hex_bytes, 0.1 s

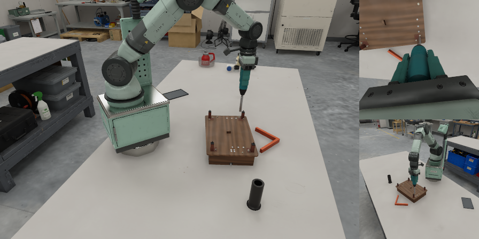R 284 434 1038, 0 100 -1, 1 1 100, 36. Camera 697, -1 52 85, 100 2 0

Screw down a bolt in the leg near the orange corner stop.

80280C8667E4802803FFF
